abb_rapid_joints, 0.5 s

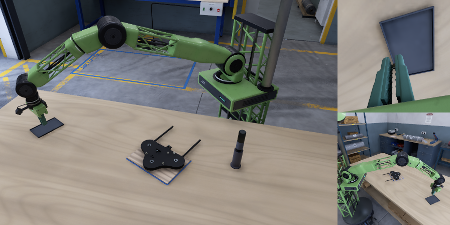R joints 6 66 56 -3 63 151, 1099 -121 53, -8 -3 -100, 41 -91 0, 8. Torso joints 640. Base. Camera 979 1146 923, -34 -74 -59, -91 42 0
MoveAbsJ [6.1,66.0,55.9,-2.8,62.5,151.3], vmax, fine, tool0;
g_MoveTo 8.2;
Set_torso [640.2];
Set_base [0.0,0.0,0.0];

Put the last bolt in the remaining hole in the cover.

MoveAbsJ [6.0,66.1,55.8,-2.9,62.5,151.4], vmax, fine, tool0;
g_MoveTo 0.4;
Set_base [-76.2,63.6,0.0];
